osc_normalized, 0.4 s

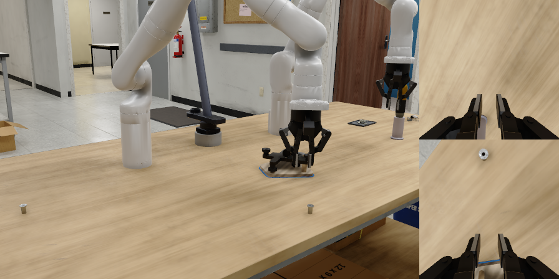R 534 -99 857, 0 0 -100, -70 -71 0, 26. L 459 455 931, 0 0 -100, -87 -50 0, 20. Camera 1216 -934 1189, -76 59 -26, 61 79 0

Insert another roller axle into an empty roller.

[0.445, -0.366, -0.080, 0.000, 0.000, 0.000, 0.40, 0.000, 0.000, 0.000, 0.000, 0.000, 0.000, 0.52]
